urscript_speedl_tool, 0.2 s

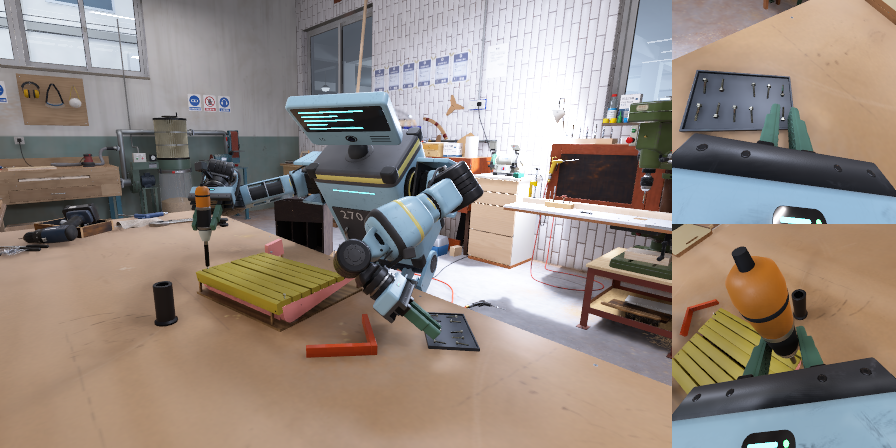R -335 211 945, 1 56 -83, -100 0 -1, 35. L 188 362 681, 76 61 -25, -31 0 -95, 13. Base. Camera 1153, 0 22 98, 100 0 0

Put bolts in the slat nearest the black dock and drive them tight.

speedl(in_tool([-0.003, 0.000, 0.001, 0.00, 0.00, 0.00]), a=5) # right
rq_move(255) # right
speedl(in_tool([0.000, 0.000, 0.000, 0.00, 0.00, 0.00]), a=5) # left
rq_move(225) # left
set_base([0.000, 0.000, 0.00])
